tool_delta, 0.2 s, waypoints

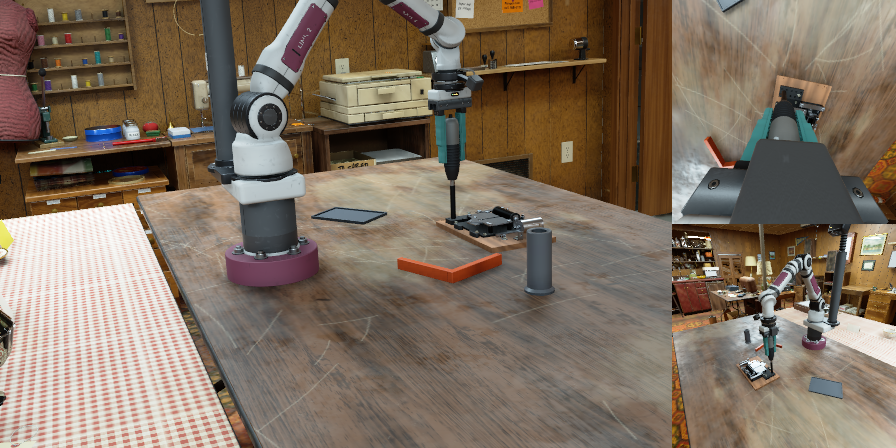R 219 296 1655, 0 100 -1, 91 0 42, 32. Camera 450, -2 25 97, 100 7 0

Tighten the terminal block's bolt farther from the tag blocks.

R500500498499499497468
